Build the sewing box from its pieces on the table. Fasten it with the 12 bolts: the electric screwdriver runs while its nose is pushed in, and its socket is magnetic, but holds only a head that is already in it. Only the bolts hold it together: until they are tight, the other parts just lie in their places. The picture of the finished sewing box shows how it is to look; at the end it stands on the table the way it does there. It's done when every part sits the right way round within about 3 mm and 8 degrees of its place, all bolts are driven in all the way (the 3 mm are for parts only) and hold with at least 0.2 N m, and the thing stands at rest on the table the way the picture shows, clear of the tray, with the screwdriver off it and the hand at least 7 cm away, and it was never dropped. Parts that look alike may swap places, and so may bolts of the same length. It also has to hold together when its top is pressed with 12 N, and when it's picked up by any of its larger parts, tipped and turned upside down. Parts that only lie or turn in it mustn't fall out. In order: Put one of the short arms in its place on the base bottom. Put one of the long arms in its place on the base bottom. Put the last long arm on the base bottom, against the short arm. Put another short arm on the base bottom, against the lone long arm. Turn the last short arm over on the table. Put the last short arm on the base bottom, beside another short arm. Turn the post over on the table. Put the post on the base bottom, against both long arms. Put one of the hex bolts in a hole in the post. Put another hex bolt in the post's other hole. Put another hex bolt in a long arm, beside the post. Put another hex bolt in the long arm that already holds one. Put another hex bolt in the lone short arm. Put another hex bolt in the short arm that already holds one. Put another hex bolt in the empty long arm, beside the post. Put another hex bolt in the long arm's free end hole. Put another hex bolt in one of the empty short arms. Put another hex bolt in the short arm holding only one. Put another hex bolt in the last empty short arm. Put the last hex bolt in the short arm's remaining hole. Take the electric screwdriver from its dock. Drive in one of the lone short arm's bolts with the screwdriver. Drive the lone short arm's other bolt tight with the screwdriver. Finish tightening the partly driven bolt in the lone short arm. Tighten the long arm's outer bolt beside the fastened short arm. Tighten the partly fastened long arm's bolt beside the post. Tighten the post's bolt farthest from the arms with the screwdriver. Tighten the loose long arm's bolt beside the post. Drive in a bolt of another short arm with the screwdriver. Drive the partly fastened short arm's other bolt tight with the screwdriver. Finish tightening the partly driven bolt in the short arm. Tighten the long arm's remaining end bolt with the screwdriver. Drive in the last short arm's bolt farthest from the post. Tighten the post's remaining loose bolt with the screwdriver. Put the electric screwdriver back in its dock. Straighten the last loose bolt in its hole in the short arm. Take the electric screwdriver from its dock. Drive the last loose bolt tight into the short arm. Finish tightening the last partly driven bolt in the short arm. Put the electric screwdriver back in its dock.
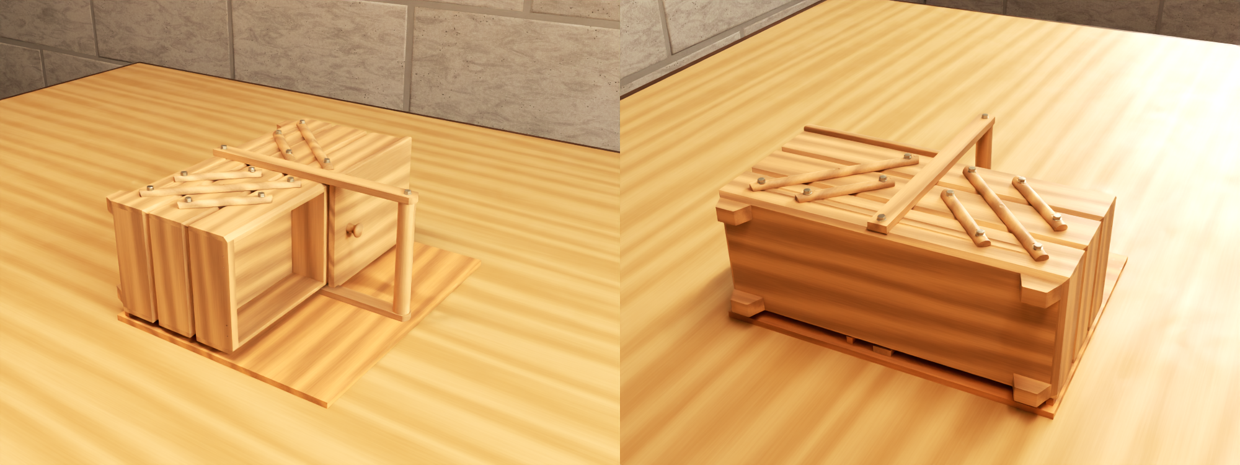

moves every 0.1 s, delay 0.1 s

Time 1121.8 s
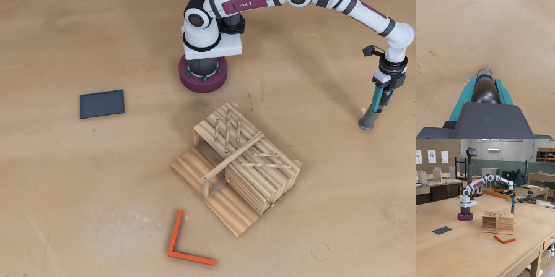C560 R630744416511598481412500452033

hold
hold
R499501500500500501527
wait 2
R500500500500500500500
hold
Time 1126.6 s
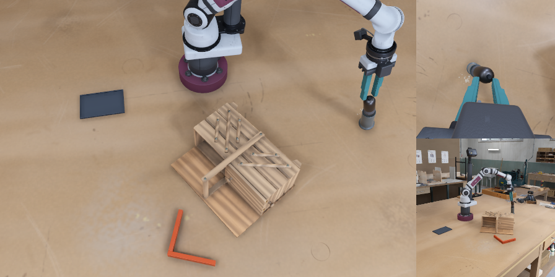C560 R610727411513598485403510476014

R454502482505519497500
R514499505498494501500
R534499513496486503500
hold
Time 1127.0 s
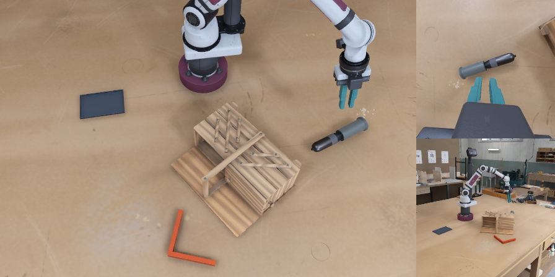C560 R606727409514598486402512482013

R500500500
hold
hold
hold
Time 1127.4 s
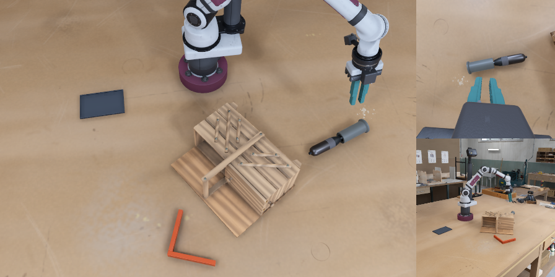C560 R606727409514598486402511481013

hold
hold
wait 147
R500500500500500500540
R499502499502502500540
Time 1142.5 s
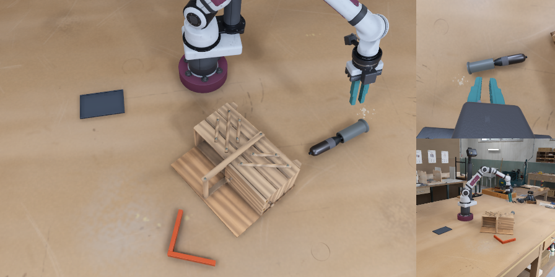C560 R606727409514598486402511481013

R498504498504506499540
R496507497506509498536
R494510496508512497500
R494512495510514496500
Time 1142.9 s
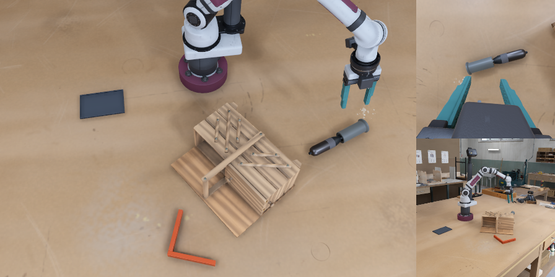C560 R605729408515599491401514492060

R494512496510515496500
R493512496510515497500
R494512495510515497500
R494512494510514496500
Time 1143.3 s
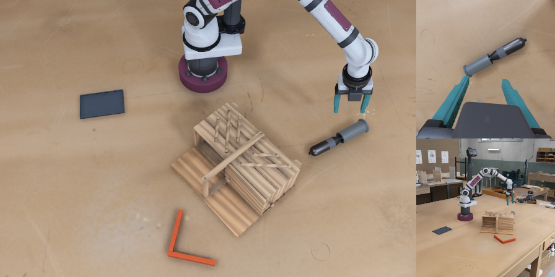C560 R602735405520598504404519520060

R494512494510515496500
R494511495510515497500
R494511496510514497500
R494511495510514496500
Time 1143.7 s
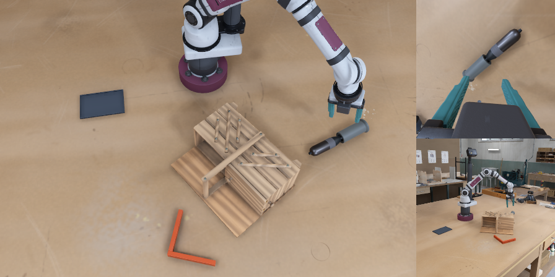C560 R599740403527595514412519543060

R495511494510515496500
R495511494510515497500
R494512495510515497500
R494511495510515496500
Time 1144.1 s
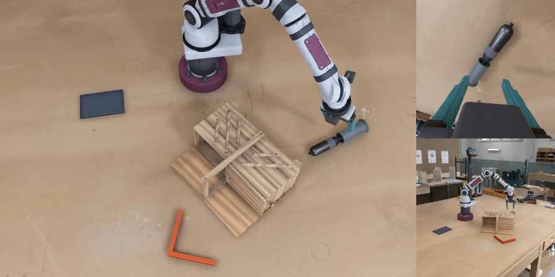C560 R597745401536591521425514565060

R495511494510514496500
R495511494510514496500
R495511494510515497500
R495513494509514497500
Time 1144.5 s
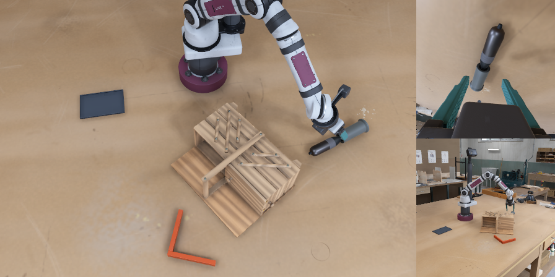C560 R595750398546585526442506581060

R495515494508513497500
R496517496506509498500
R498519498503504499500
R499515499501502499500
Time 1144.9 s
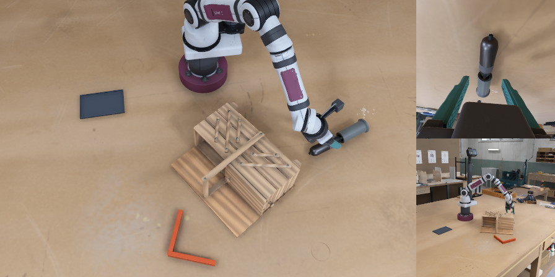C560 R594756396552581527454500589060

R499507500
hold
hold
hold
hold
